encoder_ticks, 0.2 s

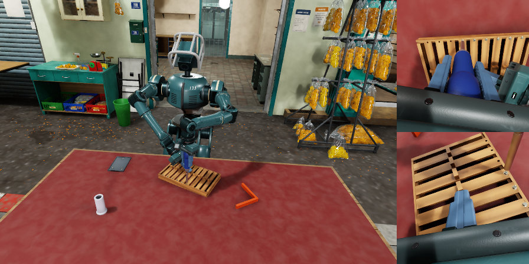R joints 97 -1 -138 84 -41 -12 -28, 504 141 817, 33 75 -58, 91 -40 0, 0. L joints 87 21 -82 60 -96 94 7, 594 151 932, 1 -1 -100, -52 -85 0, 36. Torso joints 351. Base. Camera 1544 399 1625, -87 -18 -47, -22 98 3
3151,2041,479,3003,1587,1906,1735,0,3040,2292,1120,2735,956,3120,2127,36,351,0,0,2048

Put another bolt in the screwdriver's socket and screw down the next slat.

3161,2037,475,3008,1596,1911,1737,0,3053,2291,1125,2736,961,3133,2128,0,351,0,0,2048
